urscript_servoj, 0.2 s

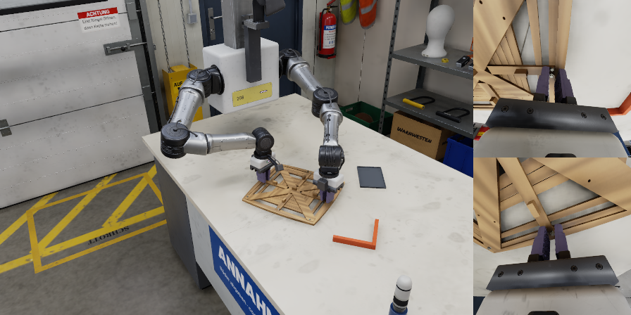R joints 75 44 -95 120 -107 83 -117, 417 -162 31, 0 0 -100, 26 -96 0, 13. L joints 80 -8 -95 33 87 -80 149, 657 -41 31, 0 0 -100, 96 29 0, 14. Torso joints 234. Base. Camera 1524 -851 896, -77 40 -51, 49 87 -6
servoj([1.3166, 0.7624, -1.6577, 2.1008, -1.8636, 1.4423, -2.0402]) # right
rq_move(220) # right
servoj([1.3921, -0.1425, -1.6569, 0.5839, 1.5231, -1.3929, 2.6079]) # left
rq_move(218) # left
set_torso([0.234])
set_base([0.000, 0.000, 0.0000])

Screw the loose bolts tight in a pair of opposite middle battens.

servoj([1.3132, 0.7610, -1.6591, 2.0991, -1.8672, 1.4409, -2.0364]) # right
rq_move(239) # right
servoj([1.3872, -0.1416, -1.6473, 0.5841, 1.5132, -1.3943, 2.7759]) # left
rq_move(240) # left
set_base([0.000, 0.000, 0.0001])
